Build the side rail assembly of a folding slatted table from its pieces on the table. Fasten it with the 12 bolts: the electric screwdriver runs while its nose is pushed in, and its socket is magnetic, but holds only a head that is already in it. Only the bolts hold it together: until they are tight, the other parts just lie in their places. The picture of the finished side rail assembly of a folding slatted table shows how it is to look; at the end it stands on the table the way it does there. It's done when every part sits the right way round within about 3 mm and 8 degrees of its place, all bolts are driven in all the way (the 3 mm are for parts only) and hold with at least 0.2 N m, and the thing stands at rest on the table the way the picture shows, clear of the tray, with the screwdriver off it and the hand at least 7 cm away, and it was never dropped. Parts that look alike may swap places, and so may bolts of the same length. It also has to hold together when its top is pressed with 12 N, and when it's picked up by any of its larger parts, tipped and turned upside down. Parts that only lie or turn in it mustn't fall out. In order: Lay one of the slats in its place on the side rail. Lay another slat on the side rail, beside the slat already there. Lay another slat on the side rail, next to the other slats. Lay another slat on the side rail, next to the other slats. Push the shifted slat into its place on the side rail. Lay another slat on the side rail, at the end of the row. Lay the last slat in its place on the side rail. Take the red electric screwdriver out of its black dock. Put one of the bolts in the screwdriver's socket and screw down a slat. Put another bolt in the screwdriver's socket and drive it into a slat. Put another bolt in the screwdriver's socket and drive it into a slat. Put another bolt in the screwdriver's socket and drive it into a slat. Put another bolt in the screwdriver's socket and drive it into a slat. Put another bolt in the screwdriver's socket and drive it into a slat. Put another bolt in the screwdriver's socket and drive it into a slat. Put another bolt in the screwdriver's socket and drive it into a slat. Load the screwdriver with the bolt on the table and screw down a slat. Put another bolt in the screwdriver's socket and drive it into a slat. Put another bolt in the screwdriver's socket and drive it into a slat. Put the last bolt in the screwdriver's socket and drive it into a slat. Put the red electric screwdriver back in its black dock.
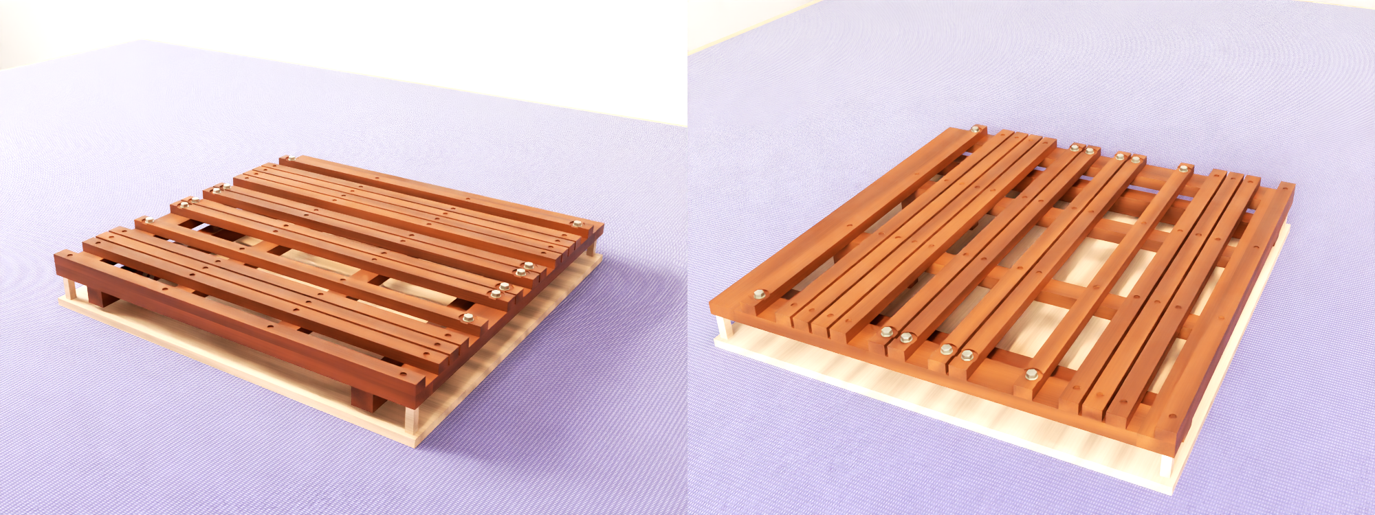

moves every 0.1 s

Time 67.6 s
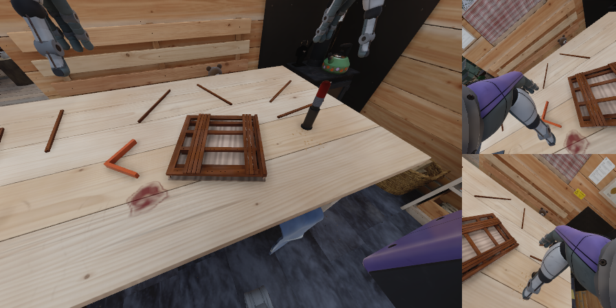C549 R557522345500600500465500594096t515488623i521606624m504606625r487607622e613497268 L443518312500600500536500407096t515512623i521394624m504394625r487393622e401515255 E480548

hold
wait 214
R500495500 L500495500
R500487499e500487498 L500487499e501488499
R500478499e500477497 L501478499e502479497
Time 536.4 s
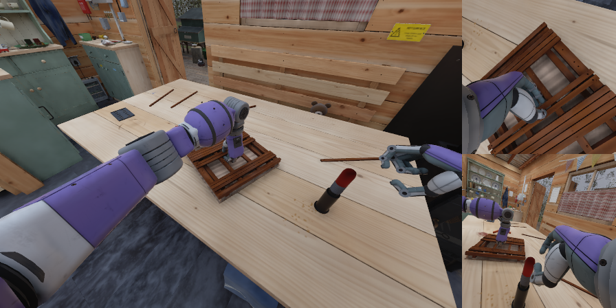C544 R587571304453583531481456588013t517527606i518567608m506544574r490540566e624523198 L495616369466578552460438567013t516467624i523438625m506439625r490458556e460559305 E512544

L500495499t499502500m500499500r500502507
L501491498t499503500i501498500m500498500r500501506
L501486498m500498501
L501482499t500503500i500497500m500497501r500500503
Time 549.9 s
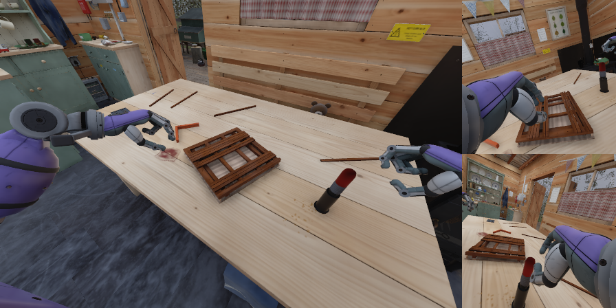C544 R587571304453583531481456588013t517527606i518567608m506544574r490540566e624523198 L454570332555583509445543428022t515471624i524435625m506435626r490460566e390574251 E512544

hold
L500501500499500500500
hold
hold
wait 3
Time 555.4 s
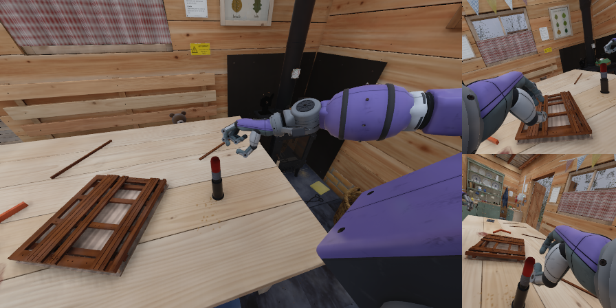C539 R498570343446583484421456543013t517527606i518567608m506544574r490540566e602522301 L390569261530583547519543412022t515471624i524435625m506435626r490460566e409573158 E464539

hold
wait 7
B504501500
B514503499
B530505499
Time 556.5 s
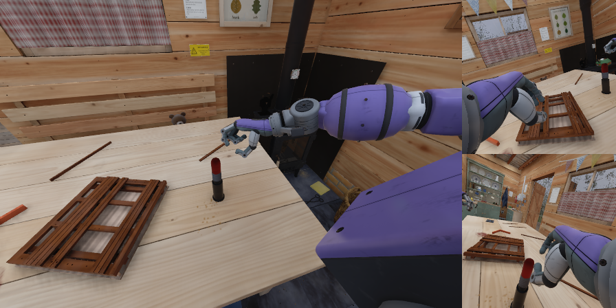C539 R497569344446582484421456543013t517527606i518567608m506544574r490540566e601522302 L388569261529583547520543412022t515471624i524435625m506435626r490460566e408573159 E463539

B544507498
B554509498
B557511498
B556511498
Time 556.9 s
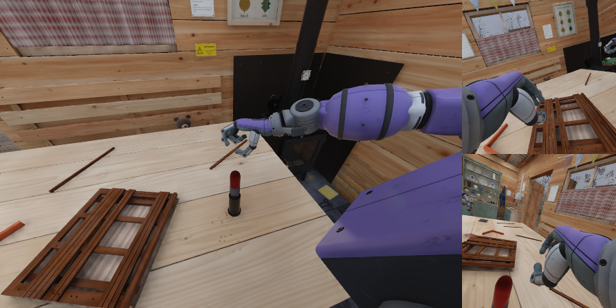C538 R498571345446583485421456544013t517527606i518567608m506544574r490540566e603523300 L388570264530583546518543411022t515471624i524435625m506435626r490460566e409574159 E463539

B550509498
B540507498
B526504499
hold
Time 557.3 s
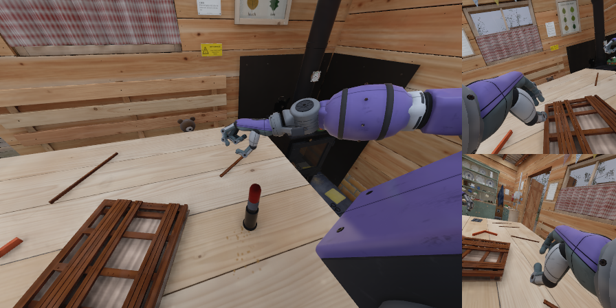C539 R500572343446583484421457543013t517527606i518567608m506544574r490540566e605524301 L392572260530583547520542412022t515471624i524435625m506435626r490460566e412575157 E463539

hold
hold
hold
hold
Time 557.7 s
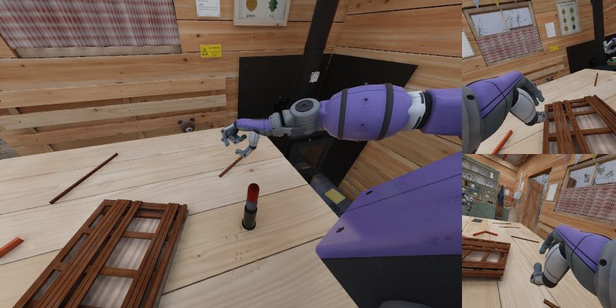C539 R499572344446583484421456542013t517527606i518567608m506544574r490540566e603524302 L392571260529583547520543412022t515471624i524435625m506435626r490460566e411575158 E463539

hold
hold
hold
hold
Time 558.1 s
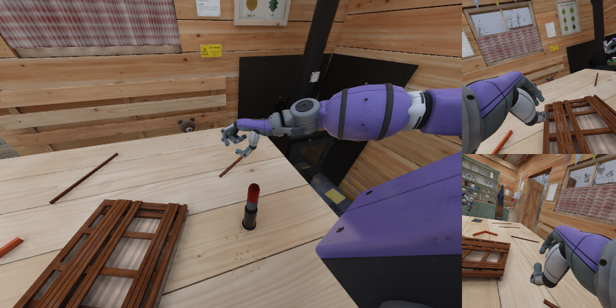C539 R500572343446583484421456542013t517527606i518567608m506544574r490540566e604524302 L392571260529583547520543412022t515471624i524435625m506435626r490460566e412575158 E463539

hold
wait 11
R501503505500501499500
R502508513500501496500
R504515524501502493500e495521509
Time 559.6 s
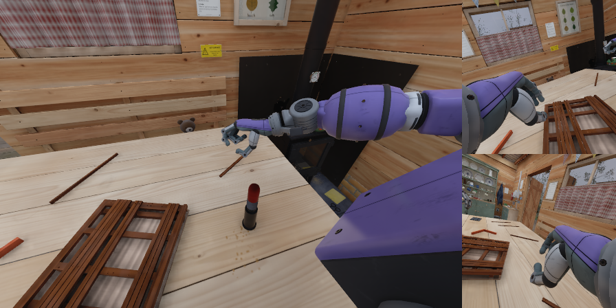C539 R500573346448584485420458543013t517527606i518567608m506544574r490540566e603525303 L392571260529583547520543412022t515471624i524435625m506435626r490460566e412575158 E463539

R506520533502504490500
R508524541502506488500
R509528546503507486500
R507529548503507485500
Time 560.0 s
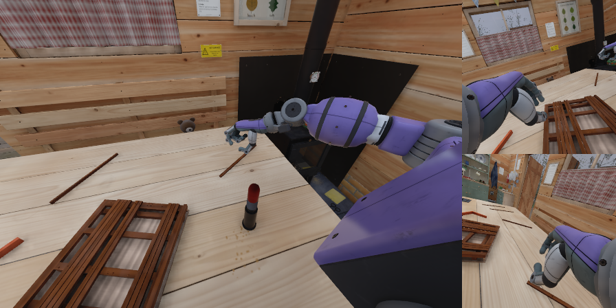C539 R504584362461592490417470548013t517527606i518567608m506544574r490540566e598546308 L392572260529583547520543412022t515471624i524435625m506435626r490460566e412575158 E463539

R505527546504507486500
R504527544504507486500
R505528544505506486500
R505528544505506487500
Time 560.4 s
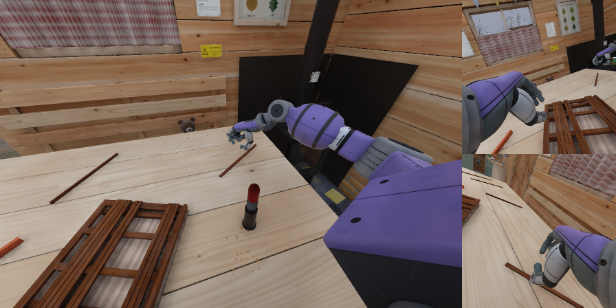C539 R506596381479598497418484555013t517527606i518567608m506544574r490540566e584559315 L392572260529583547520543412022t515471624i524435625m506435626r490460566e412575158 E463539

R506529542505506488500
R505530534505505490500
R503533523504503493500
R502534514503501496500
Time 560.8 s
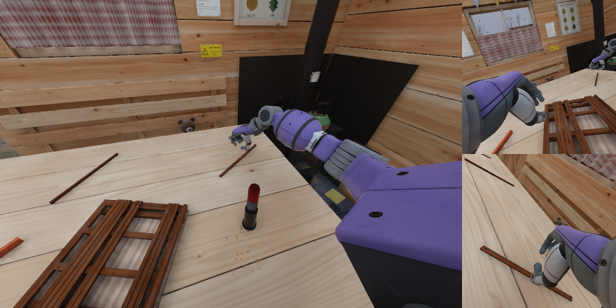C539 R508609396492600502420492560013t517527606i518567608m506544574r490540566e572564319 L392572260529583547520543412022t515471624i524435625m506435626r490460566e412575158 E463539

R501534506
R501531501501500499500
R500525500
R501517500
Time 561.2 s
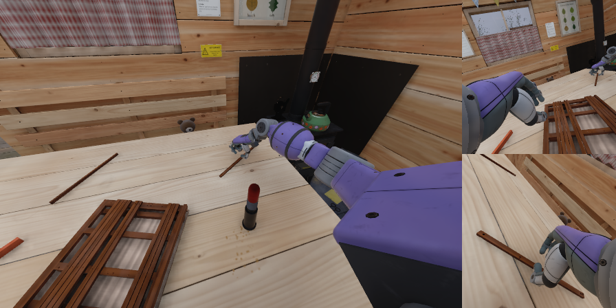C539 R509622397494600503420493560013t517527606i518567608m506544574r490540566e568569319 L392572260529583547520543412022t515471624i524435625m506435626r490460566e412575158 E463539

R500508500
hold
hold
hold
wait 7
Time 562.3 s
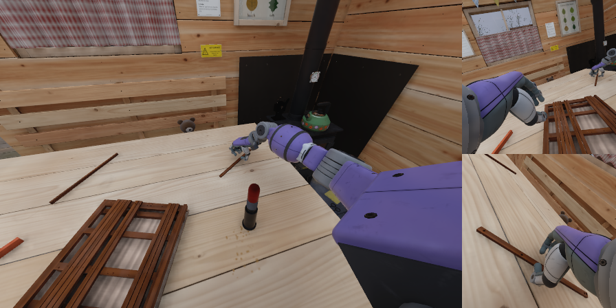C539 R509624397494600504420493560013t517527606i518567608m506544574r490540566e567569318 L392572260529583547520543412022t515471624i524435625m506435626r490460566e412575158 E463539

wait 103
R500501500
R500503501
R500505501
R500505502
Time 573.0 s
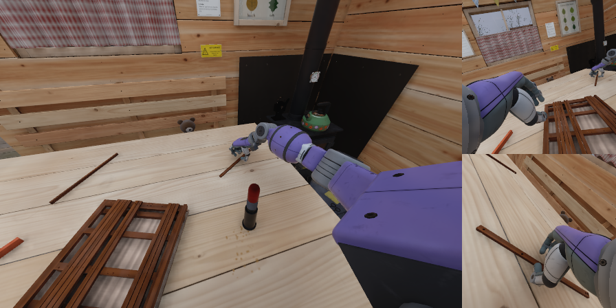C539 R509626397494600504420493560013t517527606i518567608m506544574r490540566e566570318 L392572260529583547520543412022t515471624i524435625m506435626r490460566e412575158 E463539

R500506502
R500506501
R500506500
R500506500
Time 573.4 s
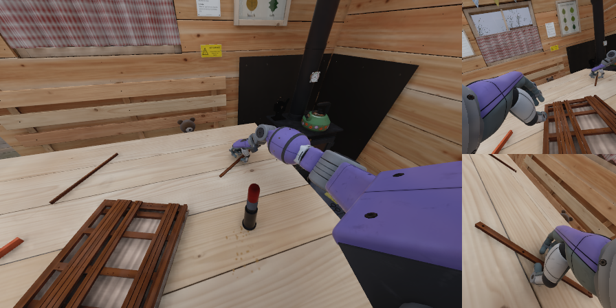C539 R509628398494600504420493560013t517527606i518567608m506544574r490540566e565571318 L392572260529583547520543412022t515471624i524435625m506435626r490460566e412575158 E463539

R500506500
R501506500
R501507500
R500506500
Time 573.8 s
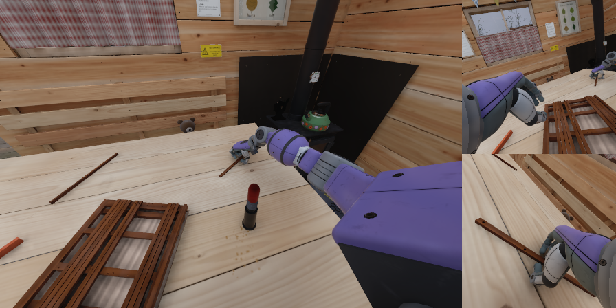C539 R509630398494600504420493560013t518527606i518567608m506544574r490540566e564571318 L392572260529583547520543412022t515471624i524435625m506435626r490460566e412575158 E463539

R500500500
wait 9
Rt500501500i500499500
hold
R500501500t500504499i500496499m500500498r500500499
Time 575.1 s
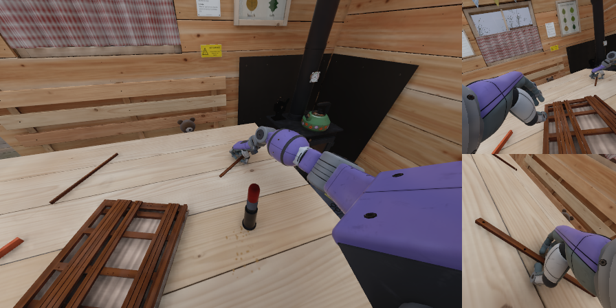C539 R509630398494600504420493560012t517528606i518566608m506544574r490540566e564571318 L392572260529583547520543412022t515471624i524435625m506435626r490460566e412575158 E463539

Rt501506498i501494498m500500497r500500497
R500502500t501507498i501494498m500500497
Ri501495498m500500497r500500497
R499501500t500504499i500497499m500500497r500500497
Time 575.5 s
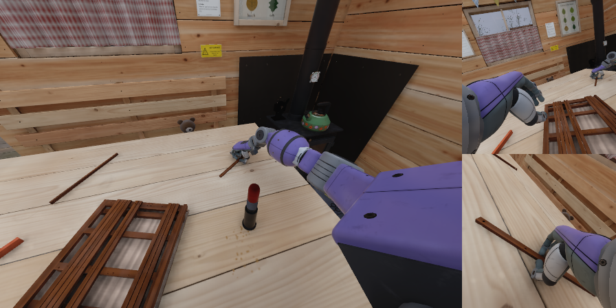C539 R509631398494600504420493560002t518535604i519560605m506544570r490541562e564572318 L392572260529583547520543412022t515471624i524435625m506435626r490460566e412575158 E463539

R499503500i500497500m500500497
R499505500t500504499i500497499m500500497r500500497
Rt501505499i501496499m500500497r500501497
Ri501495499m500500497
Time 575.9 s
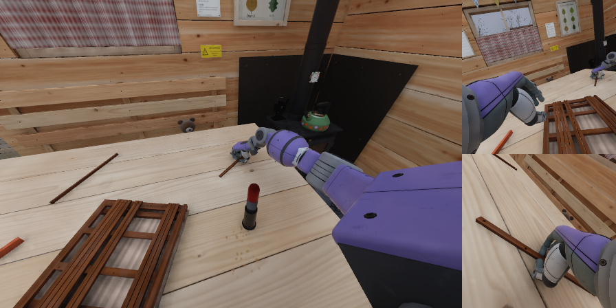C539 R509631398494600504420493560001t518536604i519559606m506544566r490541558e563572318 L392572260529583547520543412022t515471624i524435625m506435626r490460566e412576158 E463539

Rm500500497r500501498
R499505500t500506499r500501498
Rm500501498
Rr500501499
Ri501495498m500501499
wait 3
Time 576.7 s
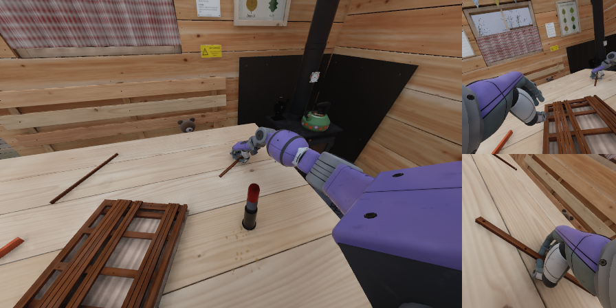C539 R509631398494600504420493560001t518536604i519558606m506545563r490543556e563572319 L392572260529583547520543412022t515471624i524435625m506435626r490460566e412576158 E463539

hold
Ri500495497
hold
Rt501506499
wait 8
Ri501494497
hold
hold
hold
Rt501505500
hold
hold
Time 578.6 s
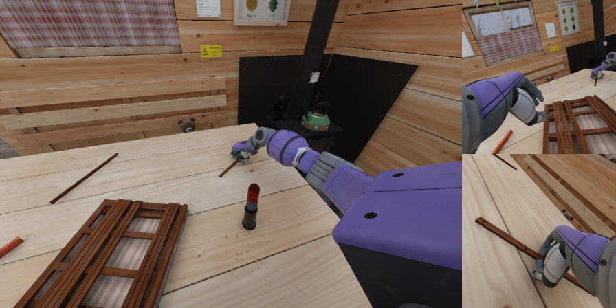C539 R509631398494600504420493560001t518535604i519558606m506545563r490543556e563572319 L392572260529583547520543412022t515471624i524435625m506435626r490460566e412576158 E463539

hold
hold
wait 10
R500503500 L500500502
R500499500 L501500504499501499500
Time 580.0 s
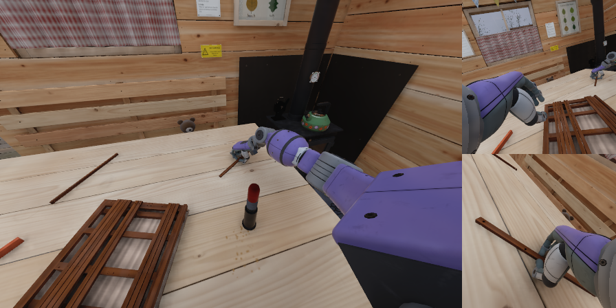C539 R509631398494600504420493560001t518535605i519558606m506545563r490543556e563572319 L392572260530583547520543412022t515471624i524435625m506435626r490460566e412575158 E463539

R500494500t501506499 L503500506499503497500
R500489500i501493496 L506499509499504495500
R501481500 L508498512498505494500
R501473500500499500500t500506497 L510497516498506493500
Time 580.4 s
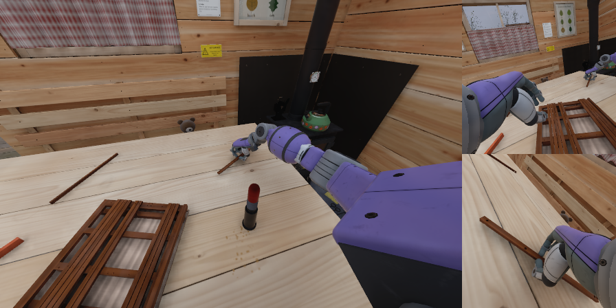C539 R509625398494600504420493560001t518536606i518558606m506545563r490543556e565570319 L395571265539582543517539410022t515471624i524435625m506435626r490460566e409574161 E463539

R499467498500497501500 L512497519498507491500
R495467492500492503500 L513498520498508490500
R493471488501488505500 L512499520498508490500
R491478487502486507500 L512499520498508489500
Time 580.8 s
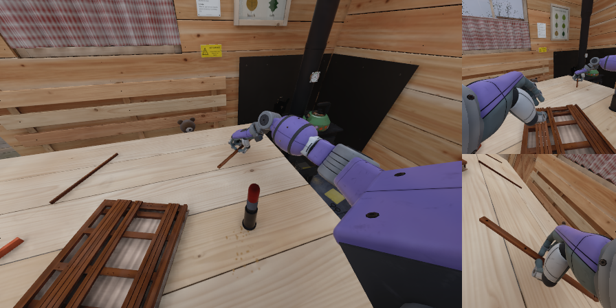C539 R507612394489599504414488549001t518536606i518558606m506545563r490543556e570566319 L401570273555576535512534407022t515471624i524435625m506435626r490460566e404574171 E463539

R490485486502484508500 L513498521499508489500
R491490485502484507500 L513499521499507490500
R491490485502484507500 L513499521499507489500
R490490485502484507500 L513498520499507489500
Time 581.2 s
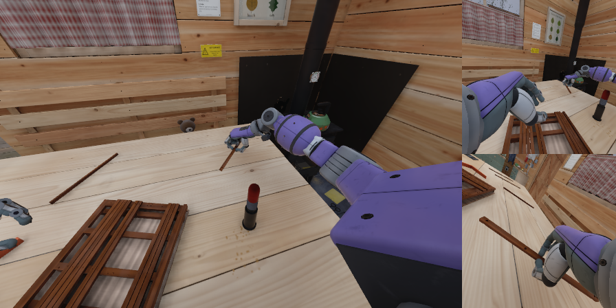C539 R502607388478597504407478528001t518536606i518558606m506545563r490543556e571567318 L407569281570566527507531405022t515471624i524435625m506435626r490460566e402576184 E463539

R489490483503483508500 L513497520500507489500
R489490482504482508500 L513497520500507489500
R490489482505482508500 L513498520500507489500
R489488482506482509500 L513499519500506489500
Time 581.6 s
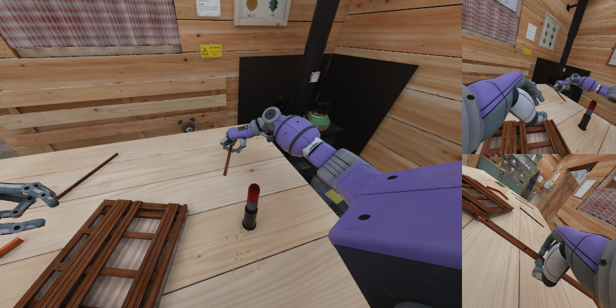C539 R497602381465594503406465501001t518536606i518558606m506545563r490543556e570569317 L413567290582554519501531405022t515471624i524435625m506435626r490460566e403579196 E463539

R487487481507481510500 L513499520500506488500t500501500m500499500
R487486481508480509500t500507497e494501502 L512499520501506488500
R488485480509480510500 L513499521501506488500
R488486480510480510500 L514499521501505488500
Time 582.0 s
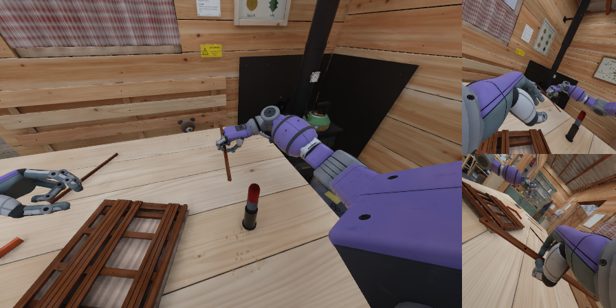C539 R492596372451587503416454470001t518536606i518558606m506545563r490543556e568570317 L418566298592538511499532405023t515472624i524435625m506434626r490460566e406581208 E463539

R487486479510480510500 L514499520501505488500
R488486480511481510500 L514499519501505488500
R488486480512481510500 L514500519501505488500
R487488480513482510500 L514499518501504488500
